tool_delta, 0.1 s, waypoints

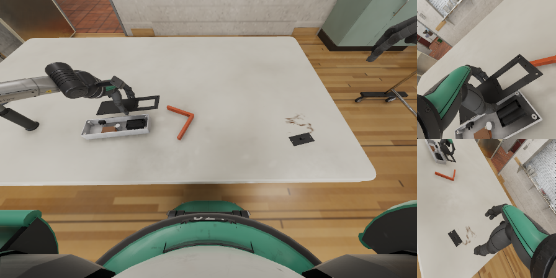R 402 177 275, -3 100 0, -65 -2 76, 84, tips 15 -3 124, 23 97 125, 6 96 125, -10 40 66, -21 39 60. L -320 416 394, 3 100 2, 3 2 -100, 65, tips 16 -7 125, 23 -87 126, 6 -87 125, -10 -43 56, -22 -42 51. Base. Head 0 52. Camera 494, 0 87 49, 100 0 0

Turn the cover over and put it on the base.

R500500499500500500499t500500500i500500500m500500500r500500500l500500500 L469538497499498497486t500480499i500508500m500510499r500501500l500500500 B501500500 E501500
